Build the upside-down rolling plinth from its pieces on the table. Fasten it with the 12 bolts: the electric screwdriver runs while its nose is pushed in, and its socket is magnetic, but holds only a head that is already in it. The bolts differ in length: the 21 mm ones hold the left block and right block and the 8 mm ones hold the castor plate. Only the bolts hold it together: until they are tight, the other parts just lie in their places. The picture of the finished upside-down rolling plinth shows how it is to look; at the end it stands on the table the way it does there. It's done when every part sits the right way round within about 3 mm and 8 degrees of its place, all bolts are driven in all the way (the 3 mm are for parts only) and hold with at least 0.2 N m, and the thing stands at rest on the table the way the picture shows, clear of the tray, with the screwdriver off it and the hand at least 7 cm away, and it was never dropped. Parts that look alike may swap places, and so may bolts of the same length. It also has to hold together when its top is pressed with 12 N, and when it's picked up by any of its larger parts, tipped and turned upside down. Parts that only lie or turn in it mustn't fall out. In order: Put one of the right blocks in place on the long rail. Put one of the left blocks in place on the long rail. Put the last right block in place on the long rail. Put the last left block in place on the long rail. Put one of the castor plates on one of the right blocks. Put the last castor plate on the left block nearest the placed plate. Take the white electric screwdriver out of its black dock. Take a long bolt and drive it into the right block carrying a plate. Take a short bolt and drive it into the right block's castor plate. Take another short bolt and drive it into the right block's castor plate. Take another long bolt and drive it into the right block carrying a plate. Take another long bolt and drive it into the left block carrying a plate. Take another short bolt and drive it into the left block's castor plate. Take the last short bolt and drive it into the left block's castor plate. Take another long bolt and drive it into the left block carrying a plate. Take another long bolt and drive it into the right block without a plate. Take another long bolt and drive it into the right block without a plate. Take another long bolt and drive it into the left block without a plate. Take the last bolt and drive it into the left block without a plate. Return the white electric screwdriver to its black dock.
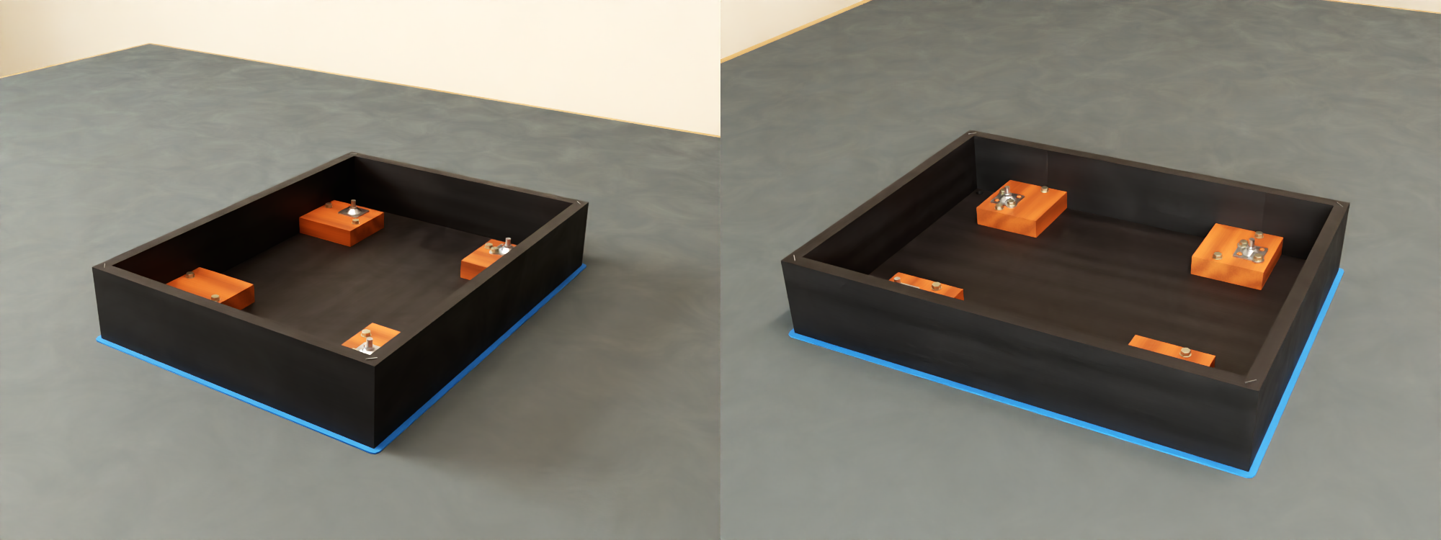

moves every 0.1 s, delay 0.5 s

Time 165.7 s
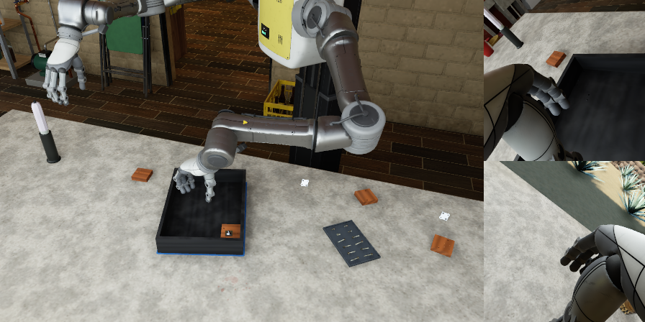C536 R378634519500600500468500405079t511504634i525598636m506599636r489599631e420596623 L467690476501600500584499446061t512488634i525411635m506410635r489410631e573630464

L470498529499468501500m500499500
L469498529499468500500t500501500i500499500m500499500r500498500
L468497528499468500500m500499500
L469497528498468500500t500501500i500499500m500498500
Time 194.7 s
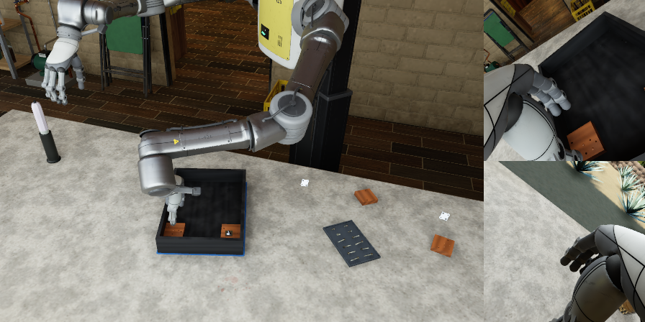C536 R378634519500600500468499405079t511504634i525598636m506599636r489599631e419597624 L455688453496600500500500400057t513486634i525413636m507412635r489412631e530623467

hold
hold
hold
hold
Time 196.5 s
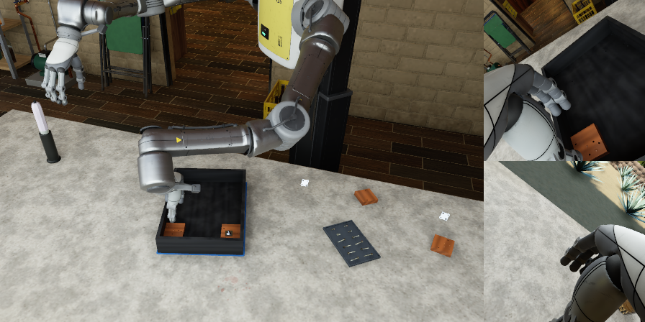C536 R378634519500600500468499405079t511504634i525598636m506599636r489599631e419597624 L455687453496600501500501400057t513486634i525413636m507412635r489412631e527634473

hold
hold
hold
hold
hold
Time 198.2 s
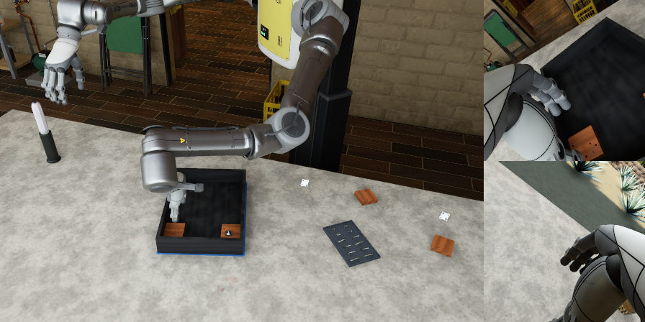C536 R378634519500600500468499405079t511504634i525598636m506599636r489599631e419597624 L460687453496600500502500400057t513486634i525413636m507412635r489412631e536637471

L556497499501491500500t500501500i500499500r500499500
L557497498501491500500
L557498497501491499500t500501500m500499500r500499500
L557500497501491499500
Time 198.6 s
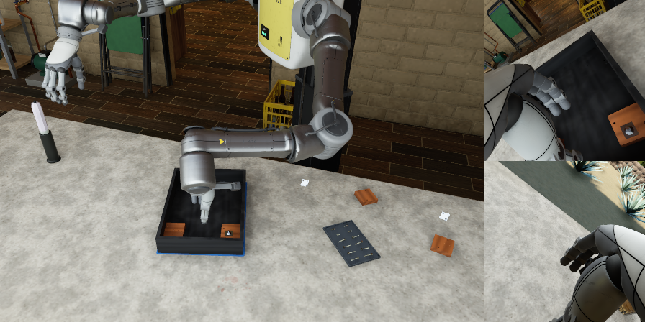C536 R378634519500600500468499405079t511504634i525598636m506599636r489599631e419597624 L481687452496600499514500401058t513486634i525412635m507412635r489411631e564634465

L555500497501492499500t500501500i500499500m500499500r500499500
L554499498501492499500t500501500
L553499498500491499500t500501500m500499500r500499500e542479513
L554500497500491500500t500501500
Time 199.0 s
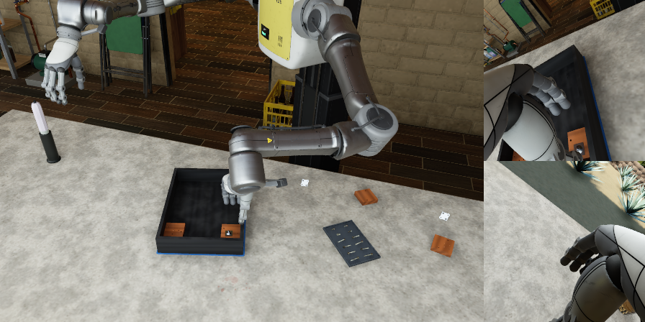C536 R378634519500600500468499405079t511504634i525598636m506599636r489599631e419597624 L505687451496600499528500404060t512487634i525411635m507411635r489410631e590629466

L555500497500492500500t500501500i499499500m500498500r500499500
L555500499501492499500t500501500
L555500499501491499500t500501500i500499500r500499500
L555499498500491499500t500501500
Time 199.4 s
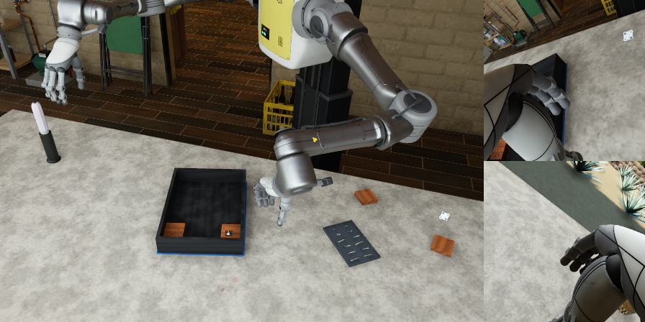C536 R378634519500600500468499405079t511504634i525598636m506599636r489599631e420597623 L528687449497600499540501408061t512488634i525410635m507410635r489410631e611620472

L556499498500492499500t500501500i500499500r500499500
L556499499500492499500t500501500e525493523
L557500498500491499500t500501500i500499500m500499500r500499500
L556500498501491499500t500501500
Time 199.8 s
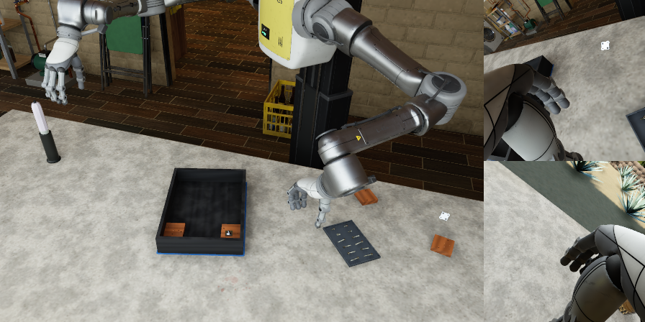C536 R378634519500600500468499405079t511504634i525598636m506599636r489599631e420597623 L551687447497600499551501414064t512489634i525409635m507409635r489409631e628614481

L556501498501491498500t500501500i500499500r500499500
L553500497500492498500t500501500
L552499498500492499500t500501500i500499500m500499500r500499500
L552499498500491499500t500501500r500499500e511508518
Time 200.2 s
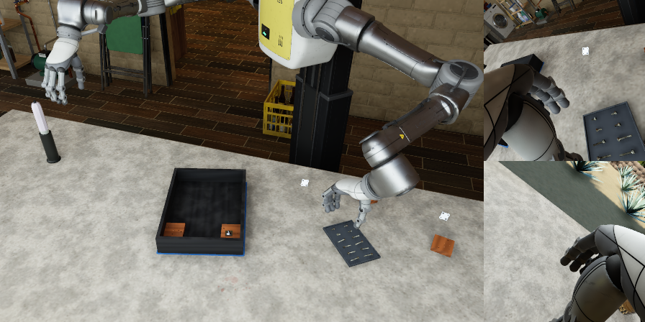C536 R378634519500600499468499405079t511504634i525598636m506599636r489599631e420596623 L575687446497600499562501422065t512490634i525408635m507408635r489408631e640611493

L554500498500491499500t500502500i500498500m500498500r500499500
L555500498500492499500t500501500r500499500
L555500498501492499500t500501500r500499500
L554501497500491499500
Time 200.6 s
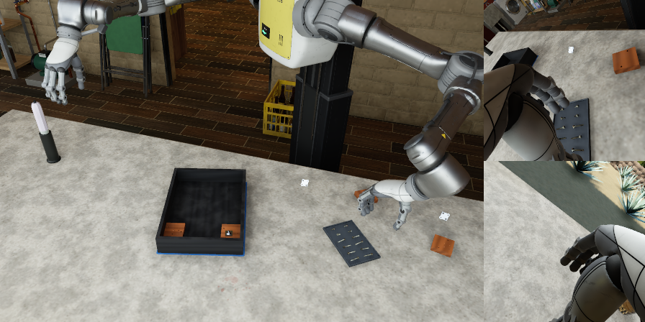C536 R378634519500600500468499405079t511504634i525598636m506599636r489599631e420597623 L599687444498600499572501430067t512491634i525408635m507408635r489407631e648611502

L547509498500492499500
L533524500500495499500
L518532501500497499500
L506529501
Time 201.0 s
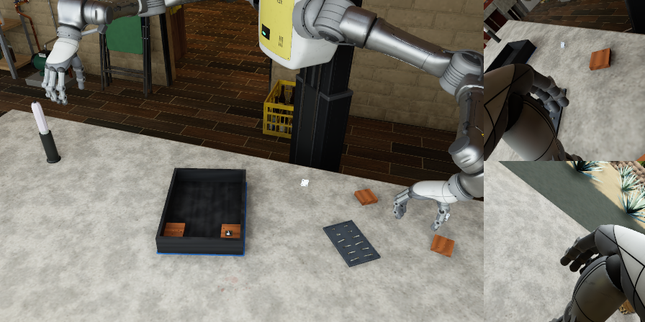C536 R378634519500600499468499405079t511504634i525598636m506599636r489599631e420597623 L622687443498600499580501440070t512492634i525406635m507406635r489406631e651613508

L500519501
hold
hold
L500499502
